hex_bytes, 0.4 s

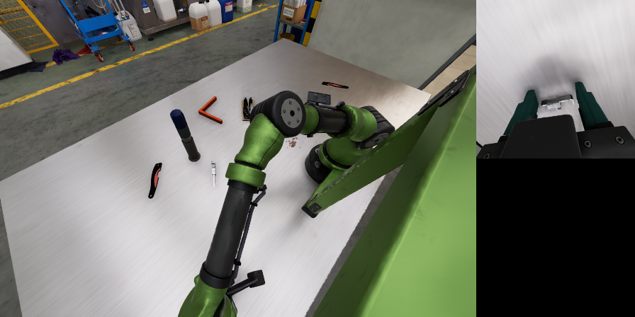R -46 518 -61, 0 100 1, -51 0 86, 58. Camera 532, 0 84 54, 100 0 0

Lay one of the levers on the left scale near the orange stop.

8127FB802800800800CEF
